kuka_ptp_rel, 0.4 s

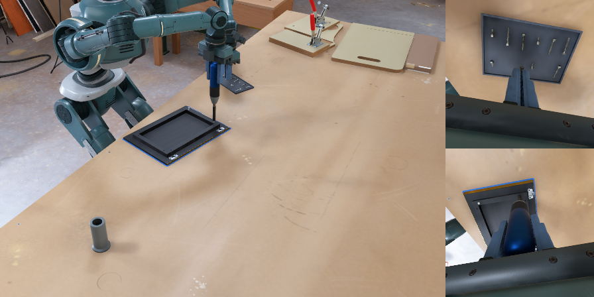R joints 118 16 -107 79 -63 88 -22, 493 -52 201, 0 -1 -100, 99 -17 0, 35. L joints 100 64 -108 123 -92 79 119, 380 259 40, 2 0 -100, 87 -49 2, 2. Torso joints 265. Base. Camera 1247 -1395 991, -39 72 -58, 88 48 2

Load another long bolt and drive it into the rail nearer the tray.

R: PTP_REL {A1 -1.09, A2 0.10, A3 -0.54, A4 0.74, A5 -0.83, A6 -1.31, A7 0.38}
R: GRIP(0.0)
L: PTP_REL {A1 4.93, A2 2.60, A3 4.12, A4 4.62, A5 1.01, A6 0.46, A7 -5.32}
L: GRIP(0.0)
SET_torso({t1 4.1})
